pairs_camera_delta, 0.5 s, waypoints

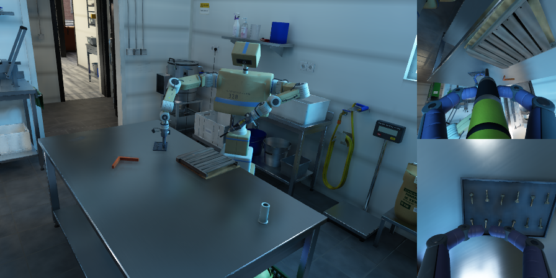R -315 60 2184, -7 93 37, -8 -38 92, 6, tips 0 -12 130, 0 11 130. L 169 -71 2017, -80 53 29, -10 36 -93, 25, tips 0 22 130, 0 -19 130. Base. Camera 894, 7 -93 -37

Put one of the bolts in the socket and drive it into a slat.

R: position x=+0 y=+5 z=+2 rotation rx=-0.5 ry=-0.4 rz=-0.5 grip=-1 thumb thumb_x=+0 thumb_y=+0 thumb_z=+1 index index_x=+0 index_y=+0 index_z=+0 | L: position x=-110 y=-14 z=+43 rotation rx=+0.3 ry=+0.0 rz=+0.2 grip=-14 thumb thumb_x=+0 thumb_y=-19 thumb_z=-10 index index_x=+0 index_y=+30 index_z=-22
